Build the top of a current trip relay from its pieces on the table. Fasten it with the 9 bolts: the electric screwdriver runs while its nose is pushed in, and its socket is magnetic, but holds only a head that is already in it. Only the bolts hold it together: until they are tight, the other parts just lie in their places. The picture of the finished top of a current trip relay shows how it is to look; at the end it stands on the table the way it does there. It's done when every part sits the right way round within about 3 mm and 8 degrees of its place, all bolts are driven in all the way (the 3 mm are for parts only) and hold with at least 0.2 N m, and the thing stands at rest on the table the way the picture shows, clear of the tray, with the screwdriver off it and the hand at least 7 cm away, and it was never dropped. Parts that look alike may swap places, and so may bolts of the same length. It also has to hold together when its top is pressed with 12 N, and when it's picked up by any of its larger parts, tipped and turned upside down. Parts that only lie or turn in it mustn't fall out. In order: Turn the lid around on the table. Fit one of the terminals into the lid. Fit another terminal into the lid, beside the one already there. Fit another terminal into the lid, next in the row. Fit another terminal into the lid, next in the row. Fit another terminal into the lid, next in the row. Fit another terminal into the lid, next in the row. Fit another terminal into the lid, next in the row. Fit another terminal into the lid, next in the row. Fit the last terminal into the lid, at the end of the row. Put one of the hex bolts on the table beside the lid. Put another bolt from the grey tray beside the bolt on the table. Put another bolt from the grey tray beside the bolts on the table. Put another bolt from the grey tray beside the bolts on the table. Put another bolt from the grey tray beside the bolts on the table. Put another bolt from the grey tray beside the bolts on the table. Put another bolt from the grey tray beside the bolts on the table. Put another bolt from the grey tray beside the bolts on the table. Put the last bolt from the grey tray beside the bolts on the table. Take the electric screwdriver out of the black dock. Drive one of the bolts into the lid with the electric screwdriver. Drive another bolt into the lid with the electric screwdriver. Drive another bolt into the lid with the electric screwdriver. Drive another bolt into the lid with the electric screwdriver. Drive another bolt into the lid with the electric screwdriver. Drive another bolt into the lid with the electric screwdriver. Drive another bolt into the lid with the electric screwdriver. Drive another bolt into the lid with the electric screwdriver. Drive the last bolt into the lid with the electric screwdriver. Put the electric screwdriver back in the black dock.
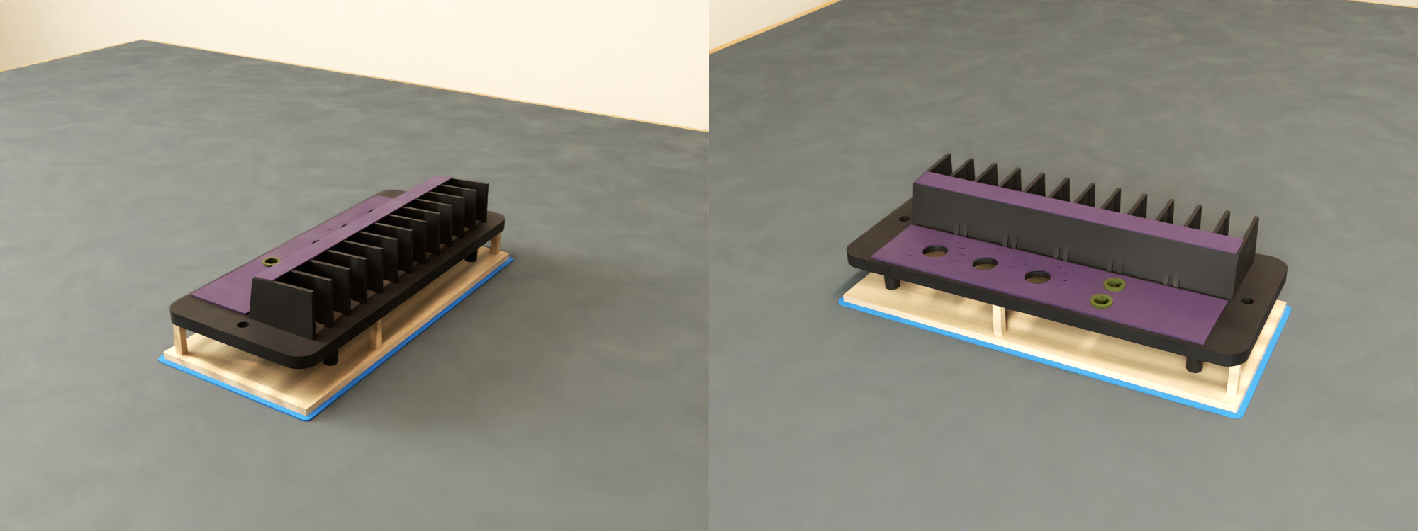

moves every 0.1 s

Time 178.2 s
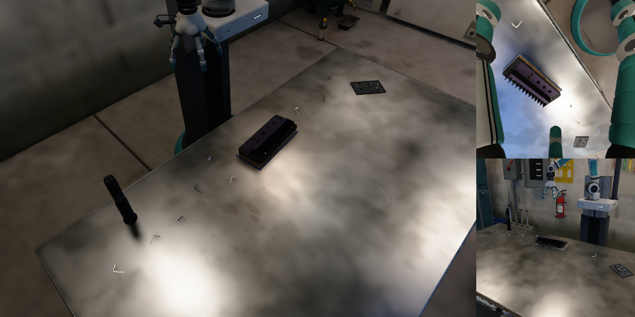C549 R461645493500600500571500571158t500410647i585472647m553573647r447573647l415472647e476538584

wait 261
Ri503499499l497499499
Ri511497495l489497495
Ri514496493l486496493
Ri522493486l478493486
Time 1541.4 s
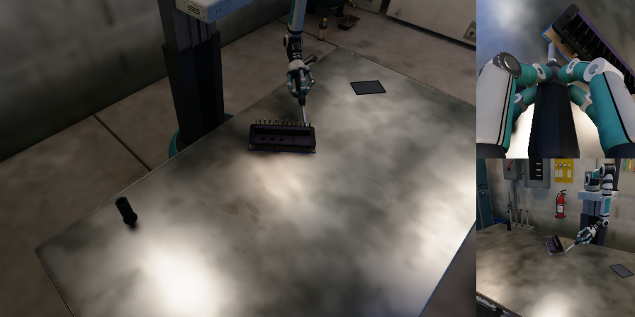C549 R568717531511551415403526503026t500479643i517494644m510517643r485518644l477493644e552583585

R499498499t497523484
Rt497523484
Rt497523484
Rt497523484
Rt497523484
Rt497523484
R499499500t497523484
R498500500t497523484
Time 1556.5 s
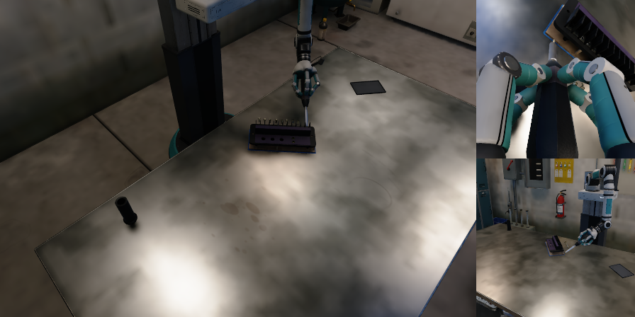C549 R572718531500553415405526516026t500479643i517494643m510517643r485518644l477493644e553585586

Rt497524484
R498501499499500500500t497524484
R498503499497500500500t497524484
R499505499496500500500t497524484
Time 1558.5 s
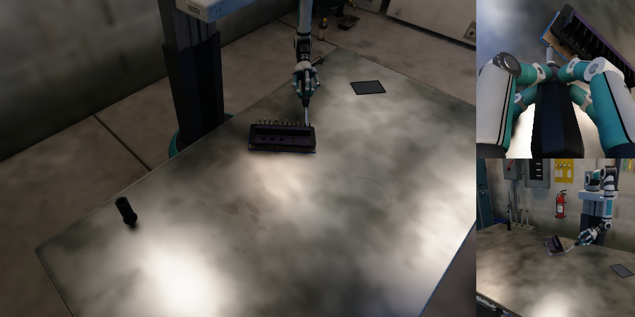C549 R572717530500548412405526514026t500479643i517494644m511517643r485518644l477493643e553587587

R498500504t497524484
R499498507500500500500t497524483
R499495511502500500500t497524483
R499494512503500500500t497524484r516462467
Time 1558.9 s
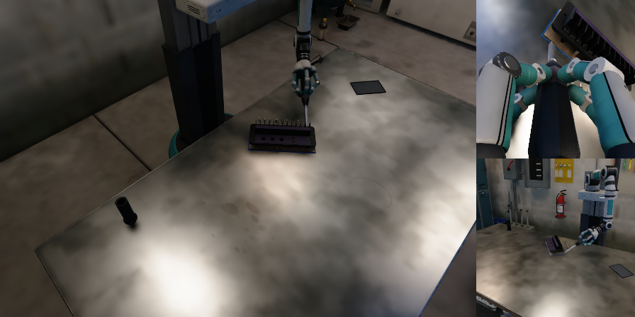C549 R572717533500549413405526514026t500479643i517494644m511517643r485518644l477493643e553586589

R499495511503500500500t497524484
R499497508t497524484
R498498507t497524484
Rt497524484
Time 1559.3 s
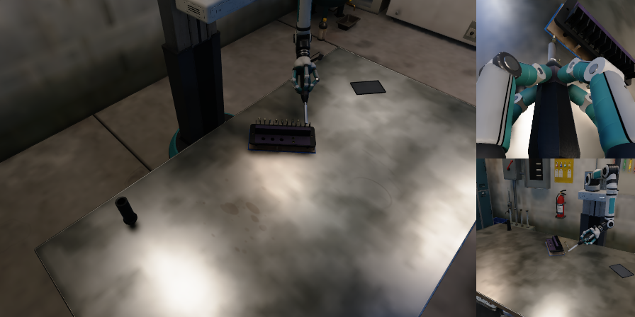C549 R572716536500551414404526515026t500479643i517494644m510517643r485518644l477493643e553584592

R499498502t497524484
Rt497524484
Rt497524484
Rt497524484
Rt497524484
Rt497524484
Rt497524484
Rt497524484
Rt497524484
Rt497524484
Rt497524484
Rt497524484
Rt497524484
Rt497524484m485478482
Rt497524484
Rt497524484
Rt497524484
Rt497524484
Rt497524484
Rt497524484
Rt497524484
Rt497524484
Rt497524484
Rt497524484
Rt497524484
Rt497524484
Rt497524484
Rt497524484
Rt497524484
Rt497524484
Rt497524484
Rt497524484
Rt497524484
Rt497524484
Rt497524484
Rt497524484
Rt497524484
Rt497524484
Rt497524484
Rt497524484
Rt497524484l538513469
R496499498501499500500t497524484
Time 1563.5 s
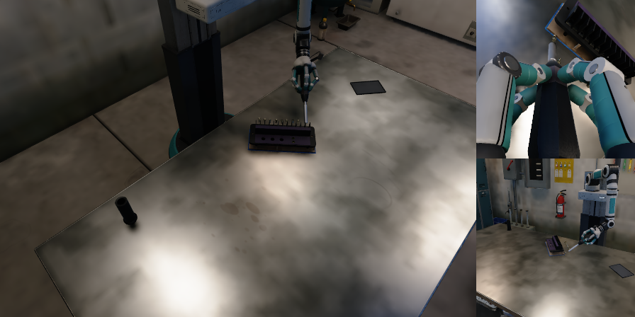C549 R572716537500551414404526515026t500479643i517494644m510517643r485518644l477493643e553584592

R493499494501496500500t497524484
R490499490501494500500t497524484
R489499488501492500500t497524484
R490499489500494500500t497524483l538514468
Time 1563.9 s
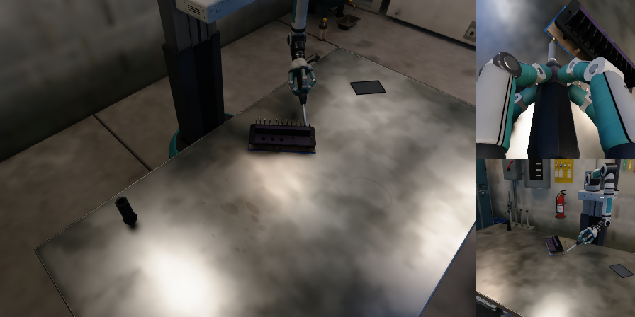C549 R569717533508552415403525506026t500479643i517494644m510517643r485518644l477493644e552583588

R493499493500497500500t497524483
R496499495t497524484
R498499496t497524484
R499499497t497524484
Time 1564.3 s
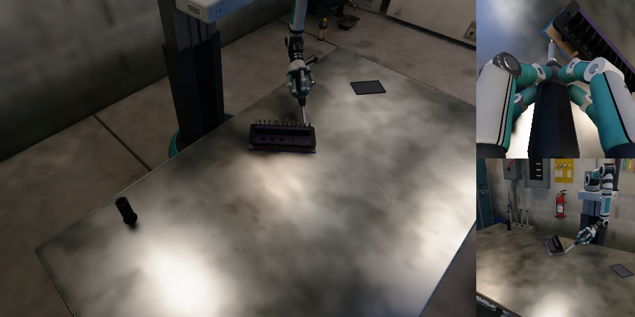C549 R568717531509552415403525505026t500479643i517494644m510517643r485518644l477493644e552583585

Rt497524484i479509486
Rt497524484
Rt497524484l538514469
Rt497524484
Rt497524484
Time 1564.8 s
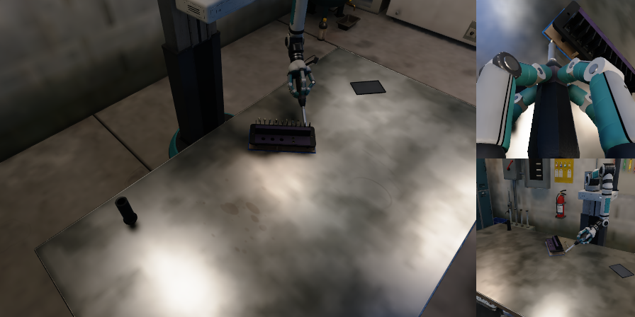C549 R568717530509552415403525505026t500479643i517494644m510517643r485518644l477493644e552583585

Rt497524484
R500498499t497524484l538514468
Rt497524484
R500499498t497524484
R499500498t497524484l538514469
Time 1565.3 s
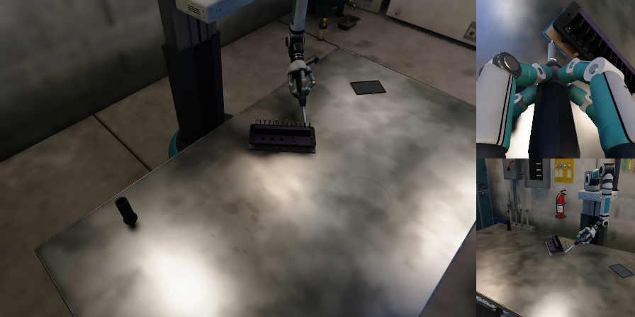C549 R568717530509552415403525505026t500479643i517494644m510517643r485518644l477493644e552583585

R499500498t497524484
Rt497524484
Rt497524484
R499499498t497524484
Rt497524484
Rt497524484
Rt497524484
Rt497524483
Rt497524483
Rt497524484l538513469
Rt497524484
Rt497524484
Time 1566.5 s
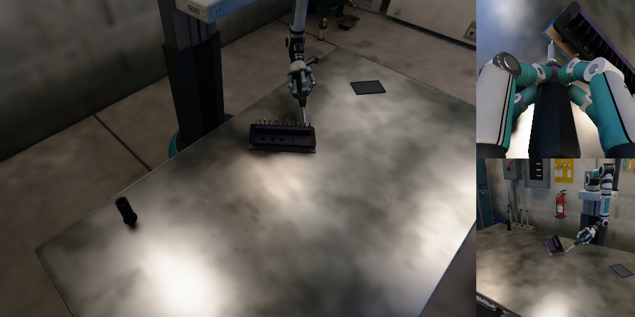C549 R568717530509553415403525505026t500479643i517494644m510517643r485518644l477493644e552583584

Rt497524483
Rt497524483
Rt497524483
Rt497524484
Rt497524484
Rt497524484
R499500499t497524483
R498500500499499499500t497524483
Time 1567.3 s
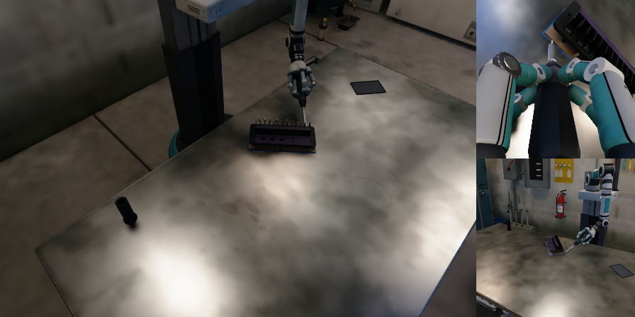C549 R568718530509552415403525505026t500479643i517494644m510517643r485518644l477493644e552583584

R498500500t497524483i479510485
R498501500t497524484m486478482
R499501500t497524484
R499501500t497524483
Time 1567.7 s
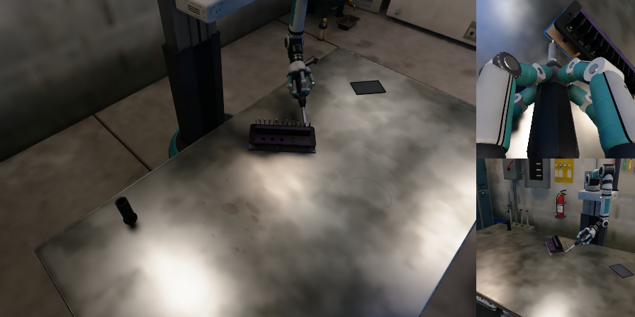C549 R568718530510552415403526504026t500479643i517494644m510517643r485518644l477493644e552584584

R499501500t497524483
Rt497524483
R499501499t497524484
R499503499498499499500t497524484
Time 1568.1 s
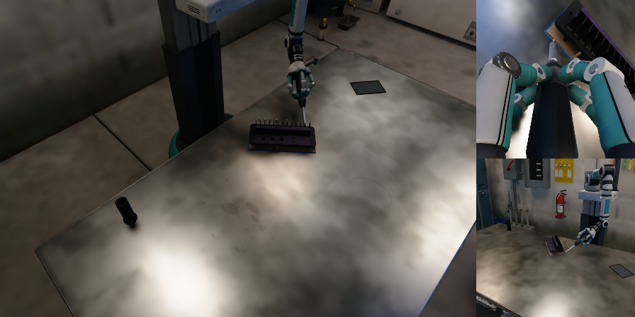C549 R568719530510552415403526504026t500479643i517494643m510517643r485518644l477493644e553585585

R499505499496499499500t497524484
R498506500495500499500t497524484
R498505499496500500500t497524484m486478483
R499502498497500500500t497524484
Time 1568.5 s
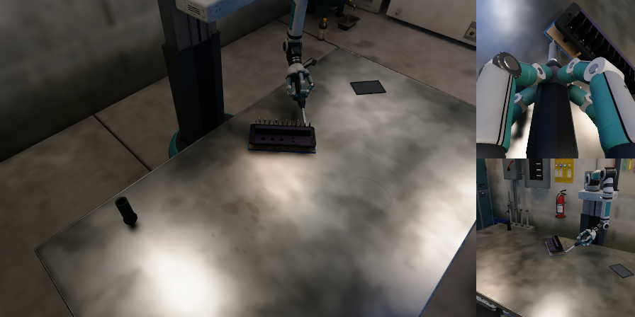C549 R568721531511546412404526502026t500479643i517494643m510517643r485518644l477493644e554590586

R500499496t497524484i480509486
R500497495t497524484
R499496495t497524484
R499496495t497524484
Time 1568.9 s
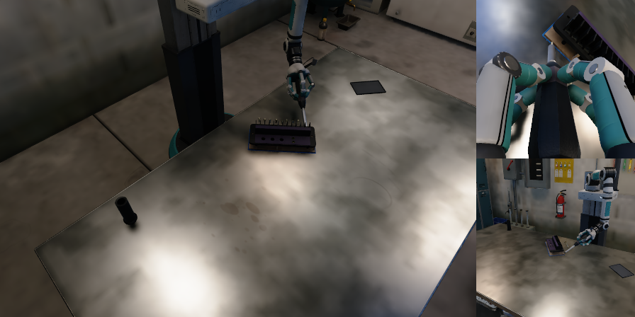C549 R568720530511546412404526502026t500479643i517494644m510517643r485518644l477493643e554590586

R500496495t497524484l538514469
R500496495t497524484
R500496495t497524483
R500496495t497524483
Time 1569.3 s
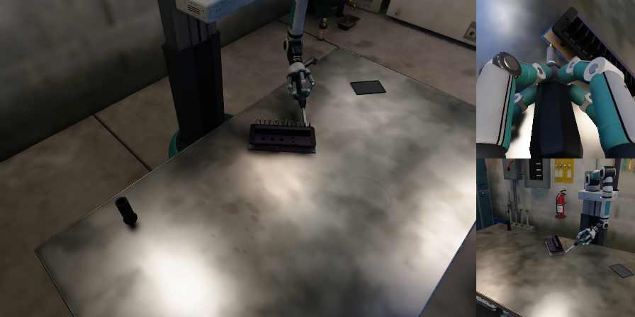C549 R568719529511546412404526502026t500479643i517494644m511517643r485518644l477493643e553588585

R499496496t497524483i479510485
Rt497525483r516462468
Rt497525483
R499500499t497525483
R499500501t497525483
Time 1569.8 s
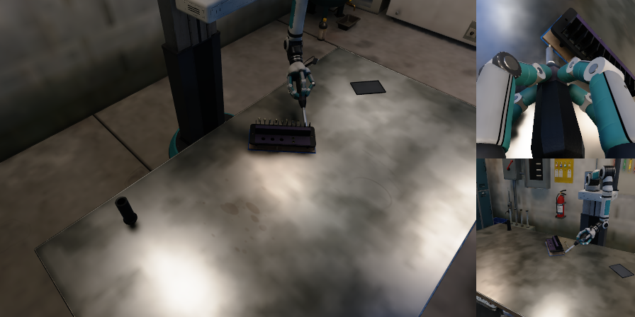C549 R568718529511547412404526502026t500479643i517494644m511517643r485518644l477493643e553587585

R499500504t497525483
R498499506500500500500t497525483
R498495509502500500500t497525483
R498492511503500500500t497525483l538513469
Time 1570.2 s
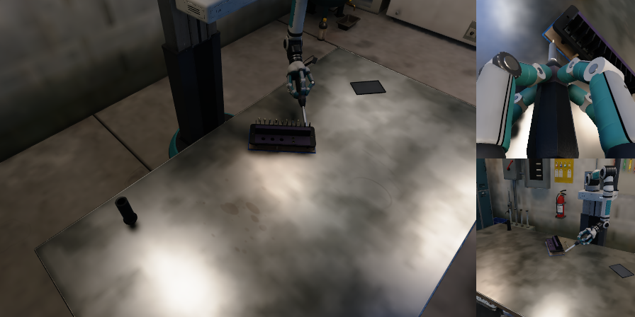C549 R568718531511547413404526502026t500479643i517494644m511517643r485518644l477493644e553586587

R498493511t497525483r516462467
R498496510502500500500t497525483
R498498508t497525483
R498498506t497525483
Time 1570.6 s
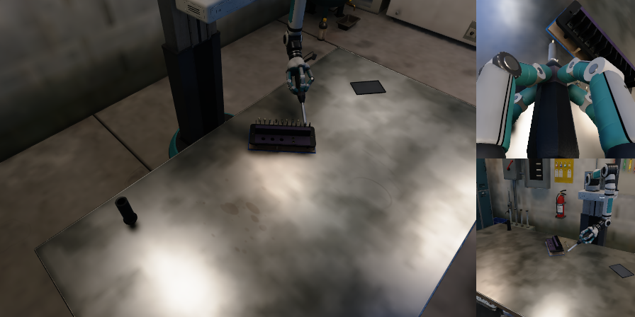C549 R567717536511551414403526503026t500479643i517494644m510517643r485518644l477493644e553583590

Rt497525483
Rt497525483
Rt497525483
Rt497525483
Rt497525483
Rt497525483
Rt497525483
Rt497525483
Rt497525483
Rt497525483
Rt497525483
Rt497525483
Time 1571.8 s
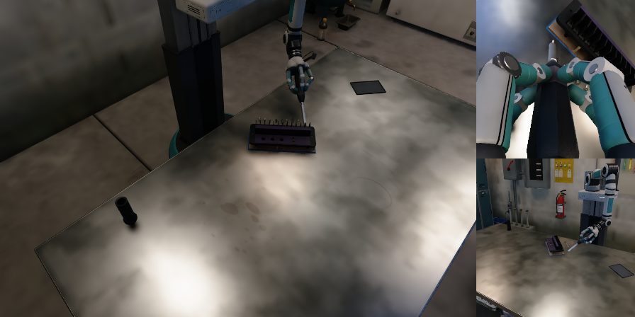C549 R567717537511551414403526503026t500479643i517494644m510517643r485518644l477493644e553583591

Rt497525483
Rt497525483
Rt497525483
Rt497525483
Rt497525483
Rt497525483
Rt497525483
Rt497525483
Rt497525483
Rt497525483
Rt497525483i479509485
Rt497525483
Rt497525483
Rt497525483
Rt497525483
Rt497525483
Rt497525483
Rt497525483
Rt497525483
Rt497525483
Rt497525483
Rt497525483
Rt497525483
Rt497525483
Rt497525483
Rt497525483
Rt497525483
Rt497525483
Rt497525483
Rt497525483
Rt497525483
R499497500t497525483
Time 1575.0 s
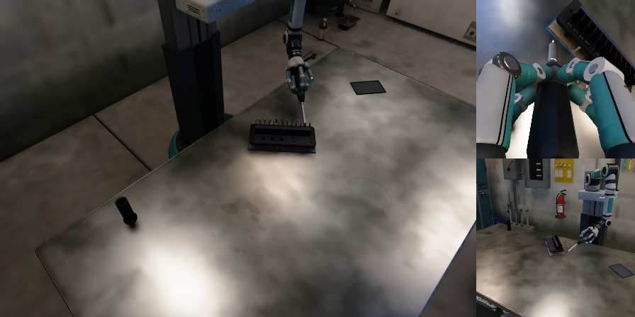C549 R567717537511551414403526503026t500479643i517494644m510517643r485518644l477493644e553583591

R499494500t497525483
R499490500t497525483
R499488500t497525483
R501485497503504498500t497525483l538514468
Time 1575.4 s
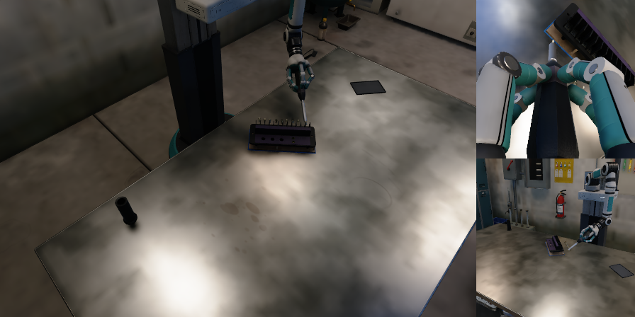C549 R567713537510551415404526504026t500479643i517494644m510517643r485518644l477493644e552580591

R509477489512514494500t497525483
R516471481520523490500t497525483
R516472476522525488500t497525483r516462468
R511477475521524489500t497525483
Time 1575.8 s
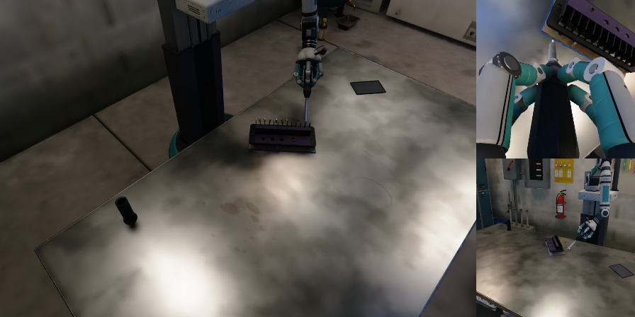C549 R573704529494572431415532541026t500479643i517494644m510517643r485518644l477493644e544564582

R508480473520522489500t497525483l539513468
R506481472519522489500t497525483r516462467
R502483471519522490500t497525483l539513467
R500485471519522490500t497525483l539514467
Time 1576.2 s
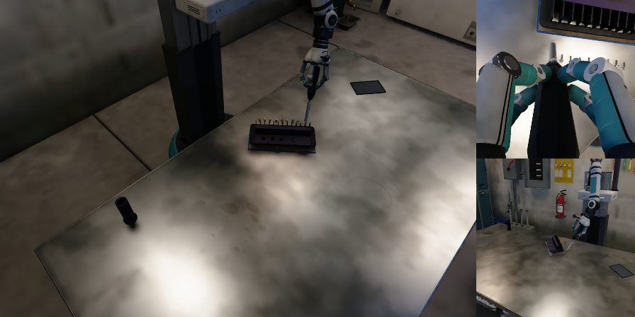C549 R575698518487590458438526574026t500479643i517494644m510517643r485517644l477492644e534555569

R498488470519522490500t497525483
R495490471519522490500t497525483
R492493472519521490500t497525483
R491495475517518491500t497525483l539514466
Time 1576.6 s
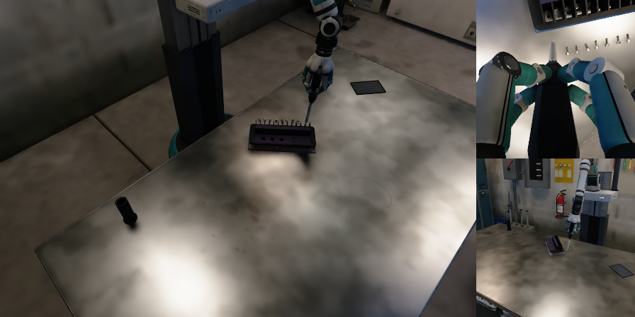C549 R574695506492599488467509594026t500479643i517494644m510517643r485517644l477493644e526555555

R492499480513514493500t497525483m487478483l540514466
R493503487508510495500t497525483
R495505494504505497500t497525483
R496505499t497525482l539514467
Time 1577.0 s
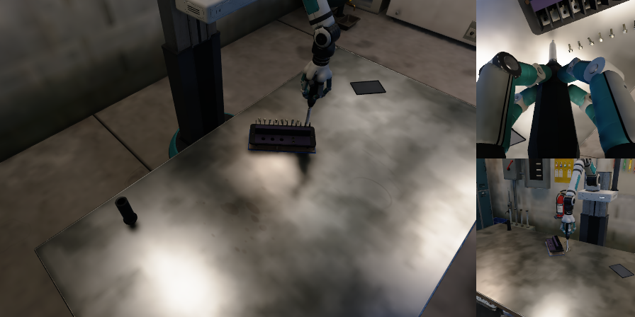C549 R572696502497600499479500598026t500479643i517494644m510517643r485517644l477493644e523558548

R498503500t497525482r517462466
R499501500500500500500t497525483
R499500500t497525483r517462467
R499500500t497525483r516462467
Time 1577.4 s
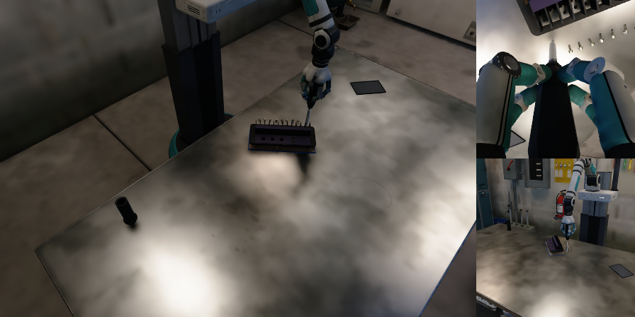C549 R572698502497600499479500598026t500479643i517494644m510517643r485518644l477493644e523559547

Rt497525483
Rt497525483
Rt497525483r517462467
Rt497525483
Rt497525483
R499499500t497525483
R499500500t497525483i478510484
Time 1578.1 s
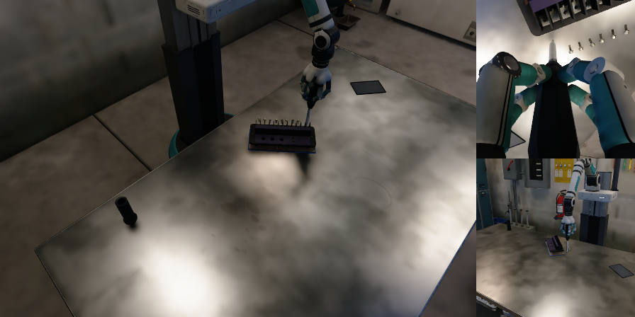C549 R572698502497600499479500598026t500479643i517494644m510517643r485518644l477493644e523559547

R498501501t497525483
R498501501t497525483
R498501500t497525483
R499501500t497525483r516462467l539513467
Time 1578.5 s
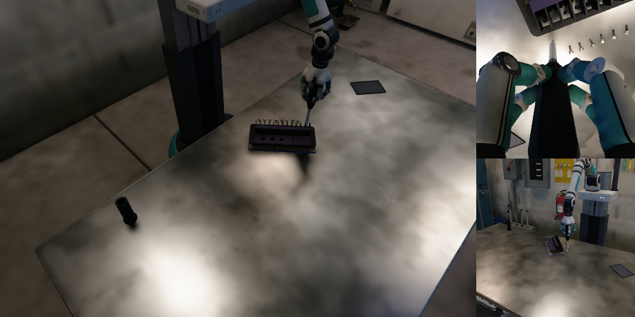C549 R572699502497600499479500598026t500479643i517494644m510517643r485518644l477493644e523559547

Rt497524483
Rt497524483
R498500499t497524483r517462467
R497500498t497524483
R497500498t497525483
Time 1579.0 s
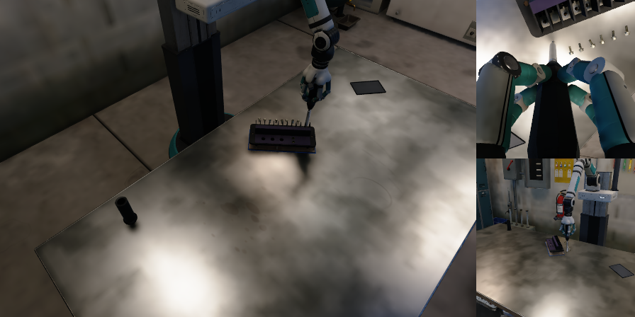C549 R572699501497600499479500598026t500479643i517494644m510517643r485517644l477493643e523560547

R497500498t497525483
R497500497t497525483
R497500497t497525483r516463468
R498499497t497524484r517462467
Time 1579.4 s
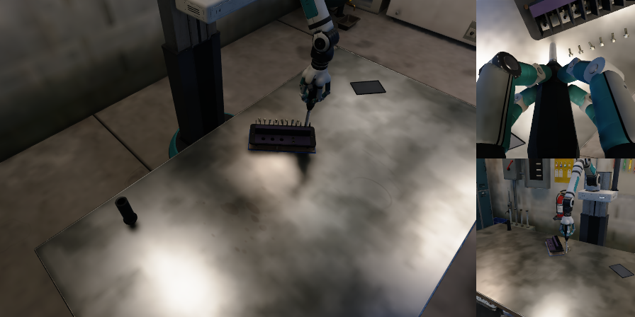C549 R571699500497600500479500598026t500479643i517494644m510517643r485518644l477493644e523560546

R498500498t497525483
Rt497525483
Rt497525483r516463468
R499500501t497525483
R500500503t497525483
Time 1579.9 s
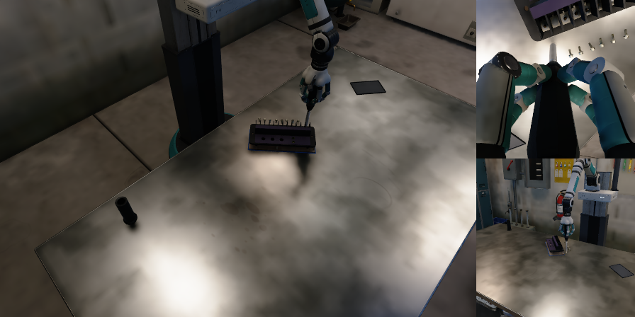C549 R571700500497600500479500598026t500479643i517494644m510517643r485518644l477493643e523560546

R500499504t497525483r517462467
Rt497524483
Rt497524483
Rt497524484
Rt497524483
Rt497525483i478509484
R499498500t497525484
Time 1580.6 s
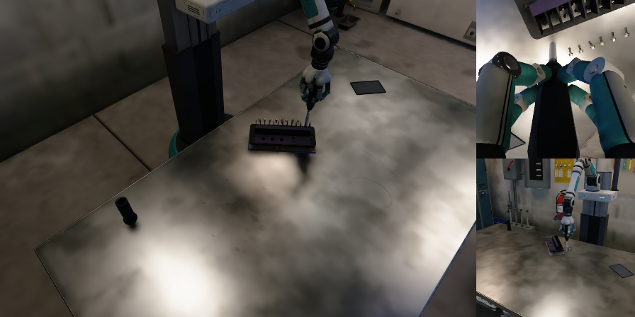C549 R571699501497600499479500598026t500479643i517494644m510517643r485518644l477493644e523560546

R499495500t497524484
R499490500t497524484
R499485500t497525482r517462466
R499480507495500500500t497525483
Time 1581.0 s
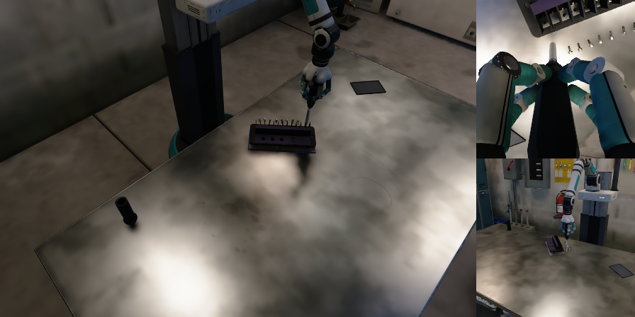C549 R571696501497600499479501598026t500479643i517494644m510517643r485517644l477493644e522558547

R499477515489500501500t497525482
R499479521484500502500t497525483
R499484522481500502500t497525483
R500488522481500502500t497525483l539514466
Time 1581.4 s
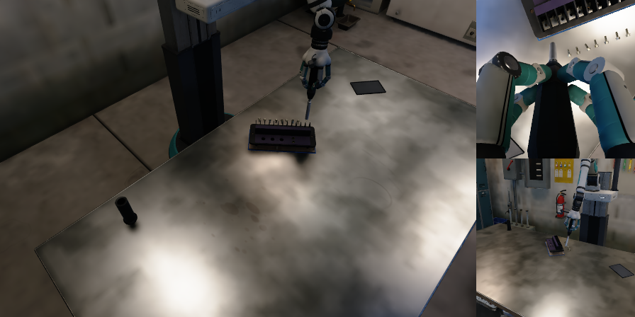C549 R571688509495597475479524595026t500479643i517494644m510517643r485517644l477493644e522548558

R500491517484500501500t497525483i478510484
R499494510487500501500t497525483
R498498502492500500500t497525483r517462467
R498500498496500500500t497525483
